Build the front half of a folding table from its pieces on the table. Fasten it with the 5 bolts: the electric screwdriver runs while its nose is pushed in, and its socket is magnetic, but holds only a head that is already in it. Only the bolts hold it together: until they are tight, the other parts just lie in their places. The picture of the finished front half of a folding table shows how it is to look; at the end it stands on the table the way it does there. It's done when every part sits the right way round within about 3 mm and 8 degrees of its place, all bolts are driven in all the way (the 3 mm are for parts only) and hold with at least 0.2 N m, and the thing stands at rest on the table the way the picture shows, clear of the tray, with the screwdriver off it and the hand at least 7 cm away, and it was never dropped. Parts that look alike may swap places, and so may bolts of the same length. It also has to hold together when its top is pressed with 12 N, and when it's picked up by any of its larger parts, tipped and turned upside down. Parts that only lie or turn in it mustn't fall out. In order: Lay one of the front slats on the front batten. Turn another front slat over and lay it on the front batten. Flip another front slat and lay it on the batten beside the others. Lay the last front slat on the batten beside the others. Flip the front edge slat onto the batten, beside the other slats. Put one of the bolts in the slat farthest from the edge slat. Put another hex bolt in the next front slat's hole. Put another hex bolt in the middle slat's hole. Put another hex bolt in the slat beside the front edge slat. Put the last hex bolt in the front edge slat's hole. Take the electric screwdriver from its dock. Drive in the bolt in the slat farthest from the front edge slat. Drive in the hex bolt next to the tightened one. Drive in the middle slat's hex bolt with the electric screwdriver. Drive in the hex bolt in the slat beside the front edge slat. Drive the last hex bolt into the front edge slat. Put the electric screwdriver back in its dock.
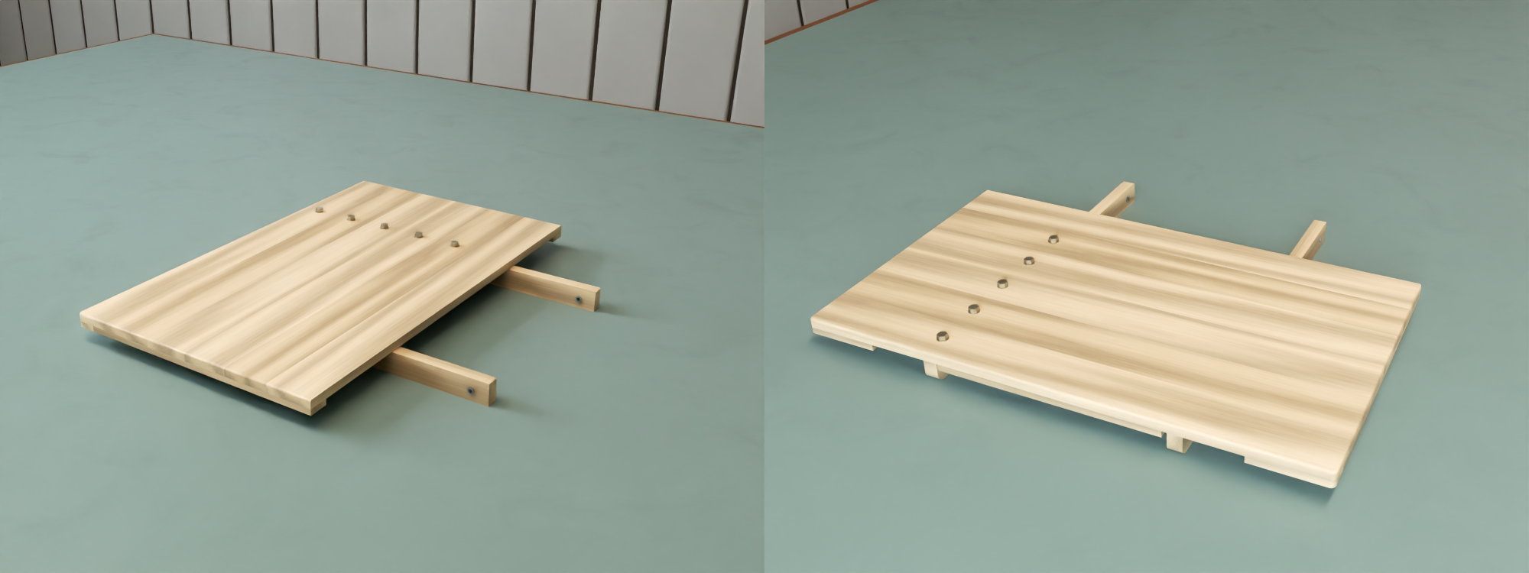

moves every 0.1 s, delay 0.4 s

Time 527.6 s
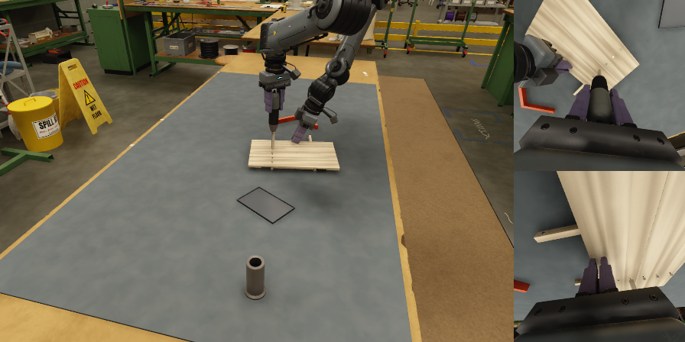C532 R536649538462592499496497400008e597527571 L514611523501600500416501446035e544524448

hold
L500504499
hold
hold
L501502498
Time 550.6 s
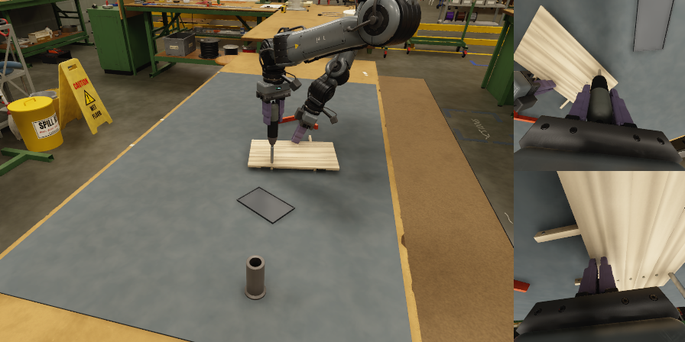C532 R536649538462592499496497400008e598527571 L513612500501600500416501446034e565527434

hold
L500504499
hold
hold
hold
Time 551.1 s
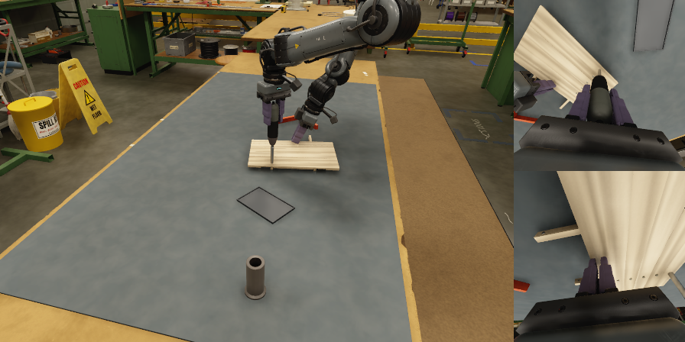C532 R536649538462592499496497400008e598527571 L513612500501600500416501446034e565527434

hold
hold
L500504499
L501504500
hold
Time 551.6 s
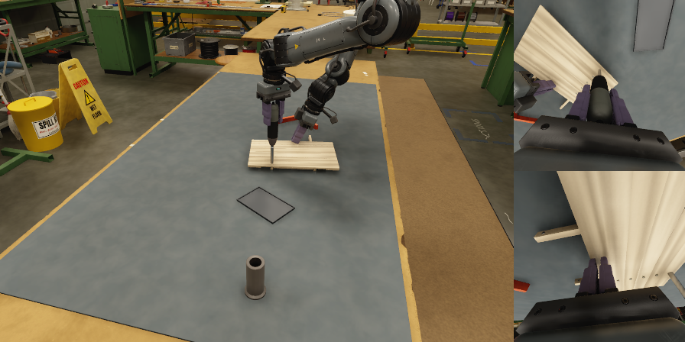C532 R536649538462592499496497400008e598527571 L513612500501600500416501446034e565527434

hold
hold
hold
Le503500501
hold
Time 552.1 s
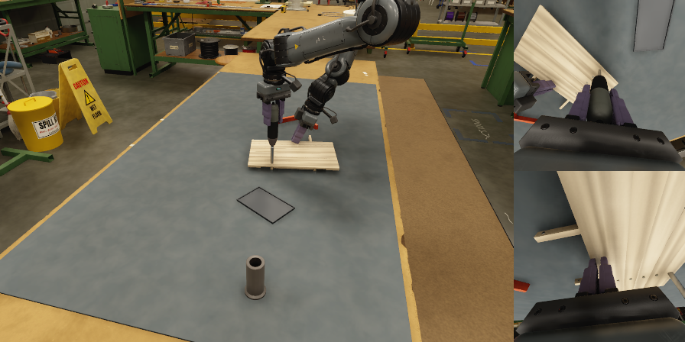C532 R536649538462592499496497400008e598527571 L513613500502600500416501446034e565527434

hold
L501502499
L502500500
L501498500
L501496501
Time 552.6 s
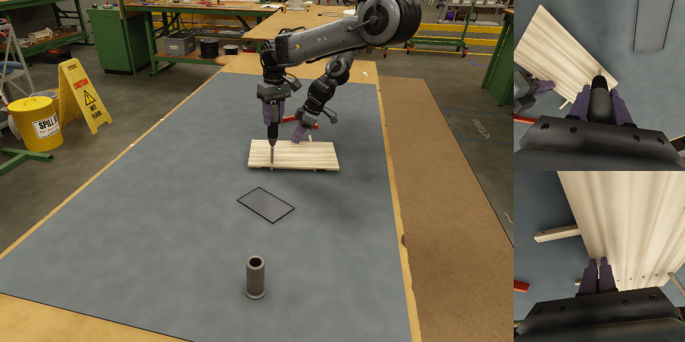C532 R536649538462592499496497400008e598527571 L513613500502600500416501447034e566527435

R501502501 L500493500
R501501501 L499487500
R501494501 L500483501
R501484500500500500540 L500480501
R502473499500500500540 L500481501
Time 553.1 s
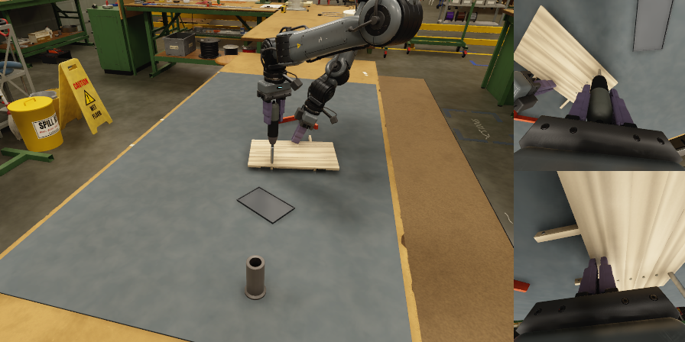C532 R536649538462592499496497400008e598527571 L513611500501600500416501446034e566527434

R505465498500500500540 L499485500
R508459498500500500540 L499490500
R510455498500500500540e519490529 L499495501
R508459499500500500533
R506470501
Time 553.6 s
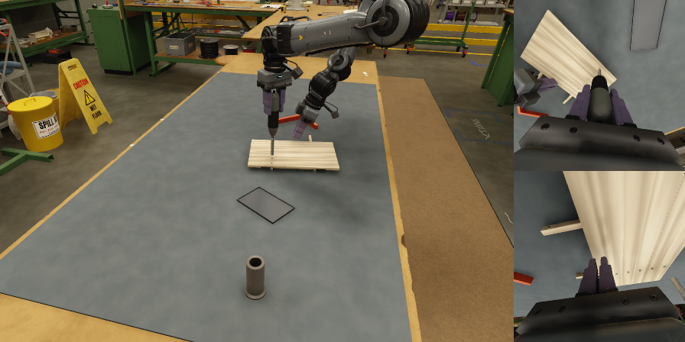C532 R537640537462592499496497400008e605525580 L513602500501600500416501447034e570527433

R503482501
hold
hold
hold
L500499500
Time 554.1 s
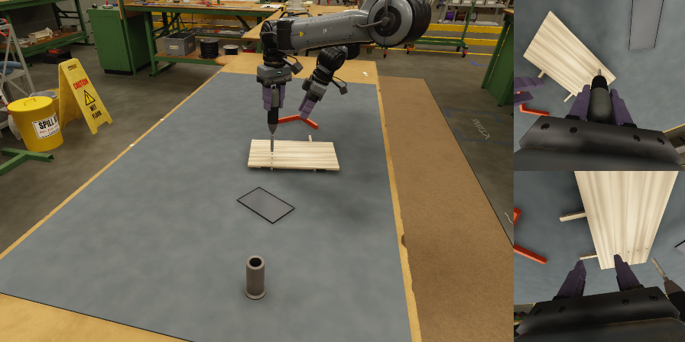C532 R541619537462593499496497400052e612521592 L513600500501600500416501446034e570527434

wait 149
R500498500 L500497500
R500496500 L500495500
R500497500 L500496500e500496500
hold
hold
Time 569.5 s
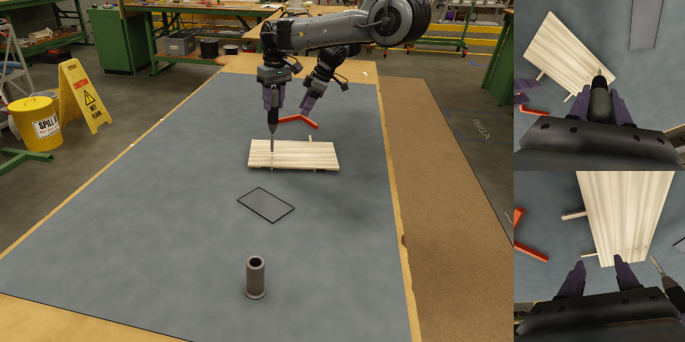C532 R541619537462593499496497400052e612521592 L513600500501600500416501446034e570527434

hold
hold
hold
hold
B498502500
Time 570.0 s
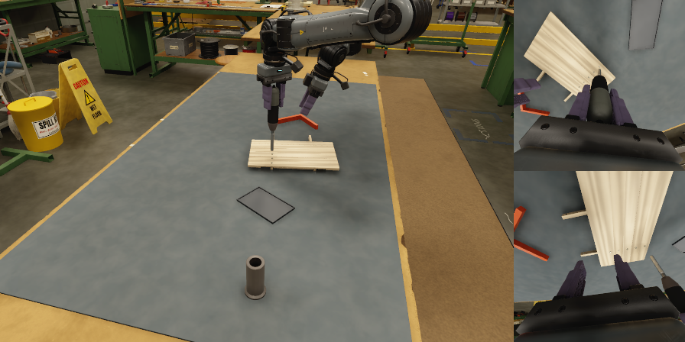C532 R541618537462593499496497400052e612520592 L513599500501600500416501446034e570526434

B492507501
B483514502
B473521504
B465528505
R501500498 B459533505
B455537505
B452539506
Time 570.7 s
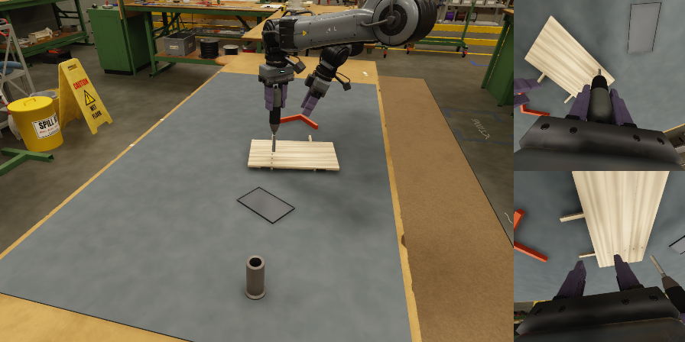C532 R545617532462593499497497400052e617520585 L516599495501600500416501446034e576526426

B451539507
B453538506
B457535505
B462530505
B469525505
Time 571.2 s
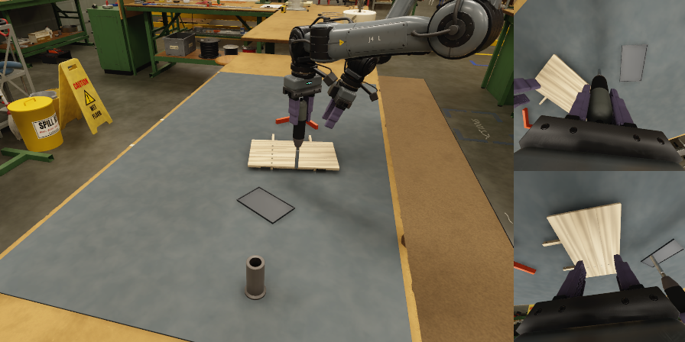C532 R562617504462593498499497400052e634520559 L535599467501600500417501444034e596526399

B477519503
B486511501
hold
hold
hold
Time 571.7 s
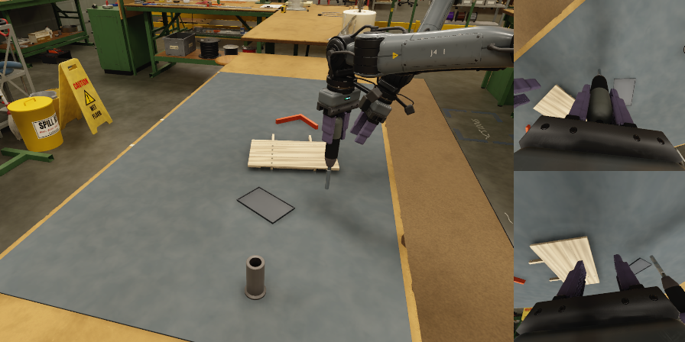C532 R578618481462593497501497400052e647520538 L552599443501600500418501443034e613526378

hold
hold
hold
hold
hold
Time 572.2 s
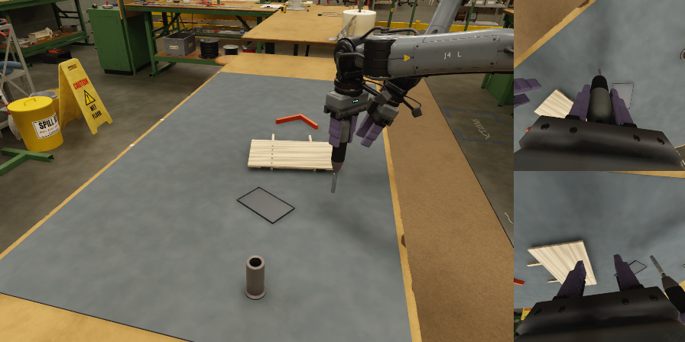C532 R580617479462592497501497400052e648520538 L553599441501600500418501443034e613526377

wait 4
L498498498
L494497493500499500500
L488496486
L478495476500498500500
L471494467500497500500
L467492463500496500500
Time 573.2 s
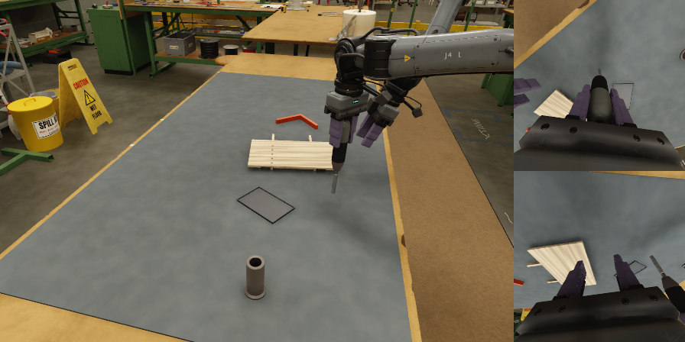C532 R580617479462593497501497400052e648520537 L553599440501600500418501442034e614526377

L466491462500496500500
L467489461499496501500
L469488460499496501500
L468488460500496500500
L467489461500496500500
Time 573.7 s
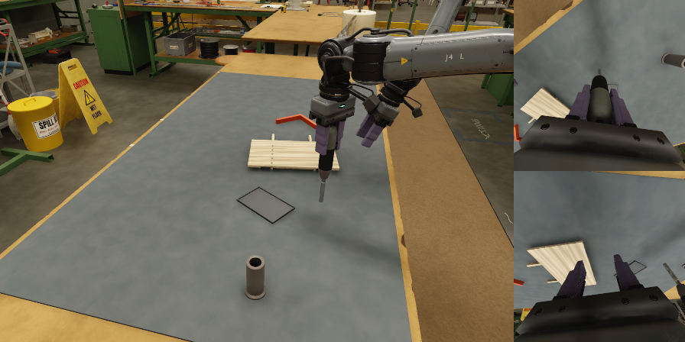C532 R580617479462593497501497400052e648520537 L539596424502600501422502438034e614527381

L467489461499497500500
L468490461499497500500
L468491462500496500500
L469492462500496500500
L469491462500496501500
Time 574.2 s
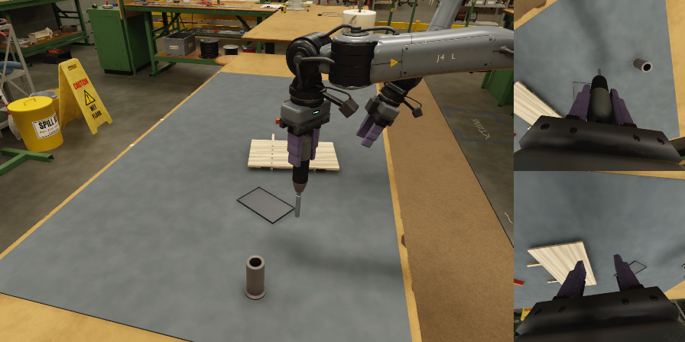C532 R580617479462592497501497400052e648520537 L521590402501600500426501432034e605527384

L472491465500497501500
L479493476499498500500
L486496487499498500500
L494498495
hold
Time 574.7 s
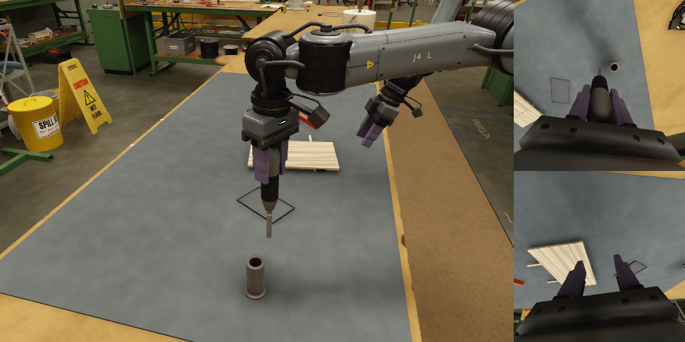C532 R580617479462592497501497400052e648520537 L503586381501600501431501427034e590524382

hold
hold
hold
hold
hold
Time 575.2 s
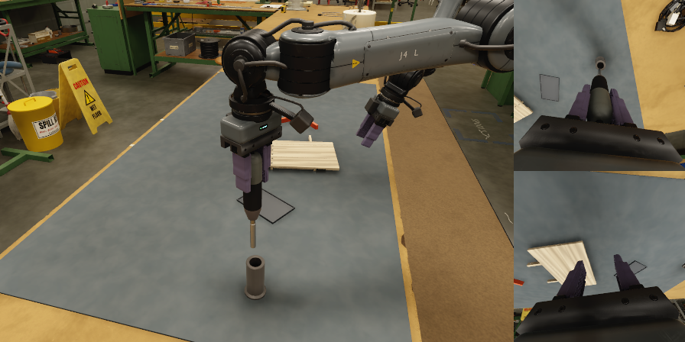C532 R580617479462593497501497400052e648520537 L499585375501600500433501426034e586523380

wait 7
L500502498
L500506497
L501513495
L501520494
L502527496
L501531499
L500533501
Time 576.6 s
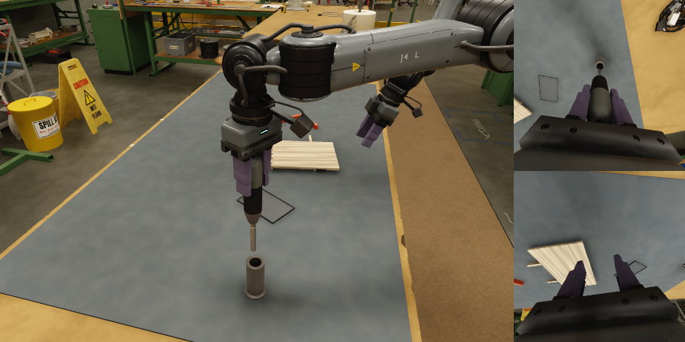C532 R580617479462593497501497400052e648520537 L499588374501600500433501426034e586523379

L499533500
L499528500
L499522500
L499513500
L500507498
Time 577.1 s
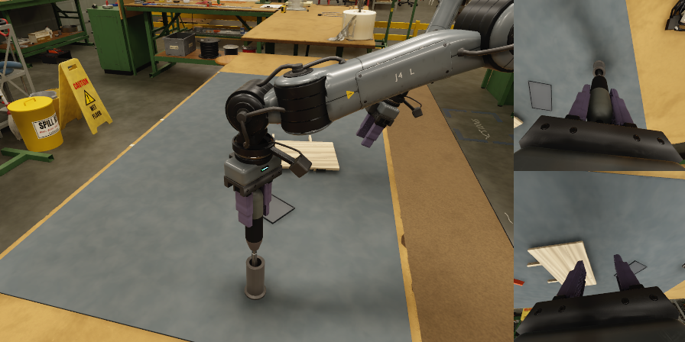C532 R580617479462593497501497400052e648520537 L499607373501600500433501426034e582521374

L501506499
L502508499
hold
hold
hold
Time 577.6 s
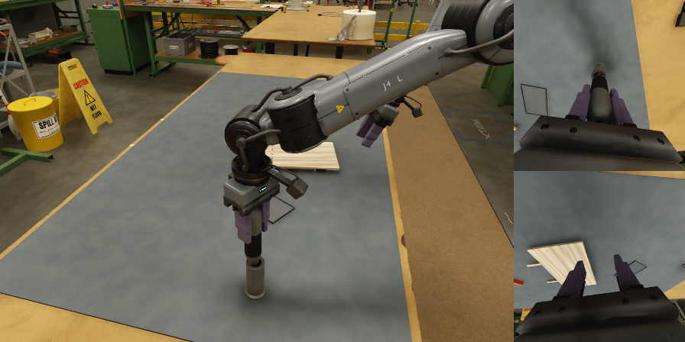C532 R580617479462592497501497400052e648520537 L499613373502600501433502426034e578519373

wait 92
L502506499
L502503498
L502500497
L502497497
L502496499
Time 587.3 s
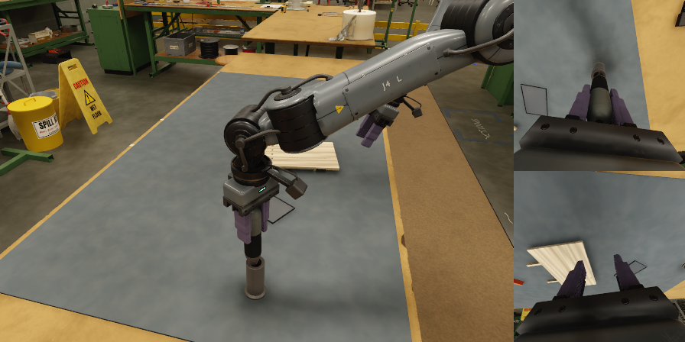C532 R580617479462592497501497400052e648520537 L499613373502600501433502426034e578520373

L501497501
L501500501
L501502501
L500502501
L499502500
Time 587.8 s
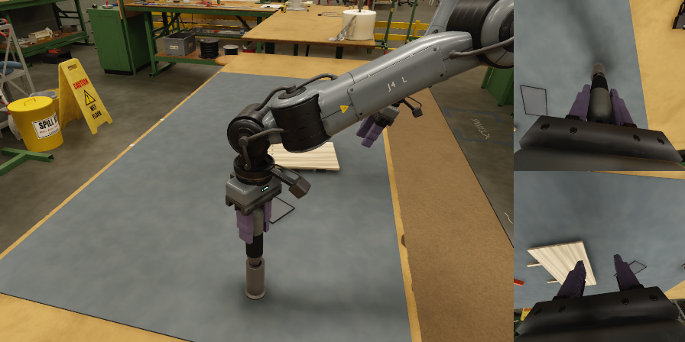C532 R580617479462593497501497400052e648520537 L500612373501600500433501426034e580520373

L499503500
L500503500
L500503500
L500502499
L500501499
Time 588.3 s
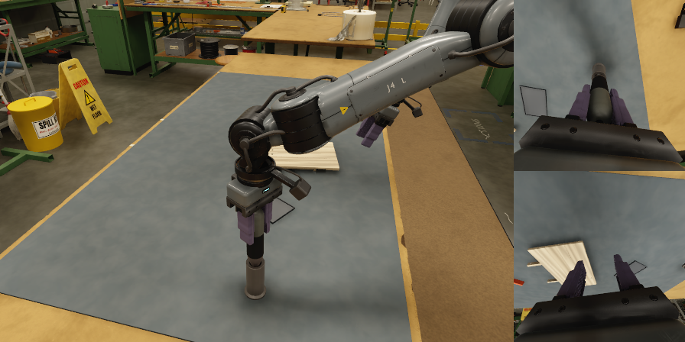C532 R580617479462593497501497400052e648520537 L500614373501600500433501426034e580520373

hold
hold
hold
hold
hold
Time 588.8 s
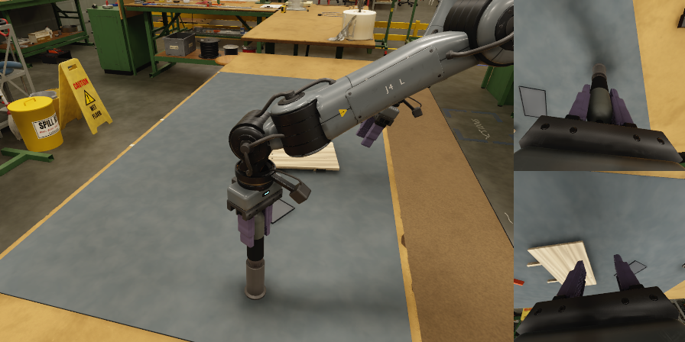C532 R580617479462593497501497400052e648520537 L500615373501600501433501426034e579520373

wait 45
L500501499500500500528
hold
hold
hold
hold
hold
L500496500
L499490500
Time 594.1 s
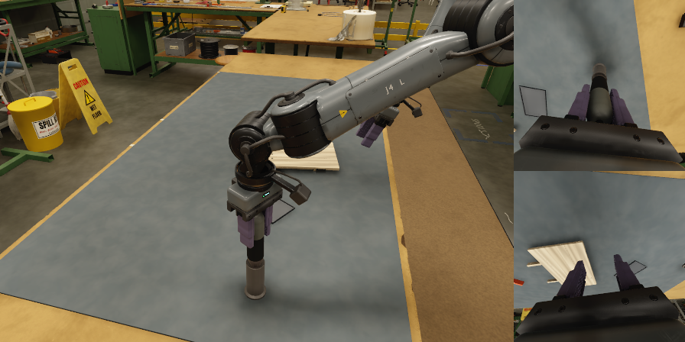C532 R580617479462593497501497400052e648520537 L500615373501600501433502426050e579520373

L499480500
L499468500
L500462500
L501460500
L502466500
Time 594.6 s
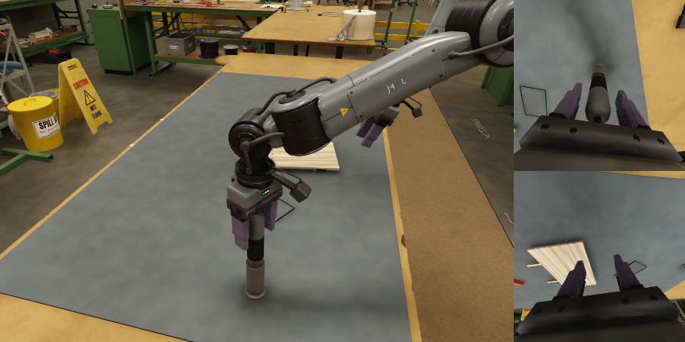C532 R580617479462593497501497400052e648520537 L500612373501600501433501426062e581521373

L501476500
L501487500
L500495500
hold
hold
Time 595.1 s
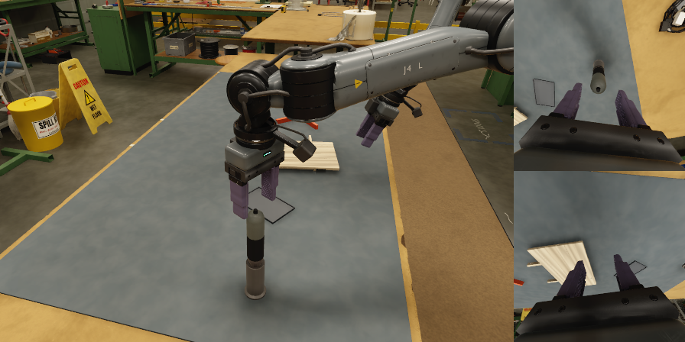C532 R580617479462593497501497400052e648520537 L500592372501600501433501426062e587523377

hold
hold
hold
hold
hold
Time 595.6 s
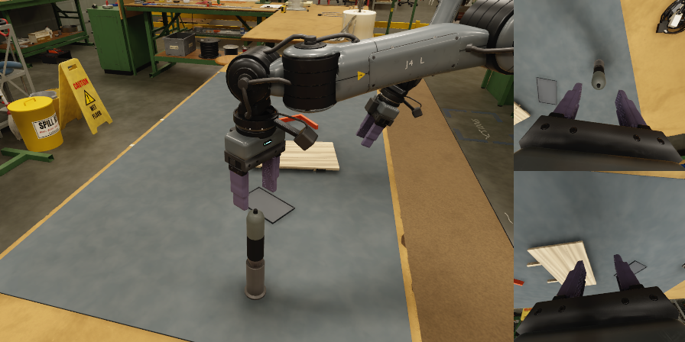C532 R580617479462593497501497400052e648520537 L500590372501600501433501426062e587523378

hold
hold
hold
hold
hold
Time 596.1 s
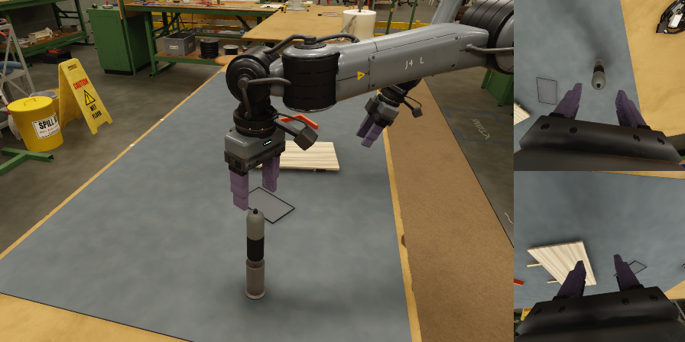C532 R580617479462593497501497400052e648520537 L500590372501600501433501426062e587523378

done
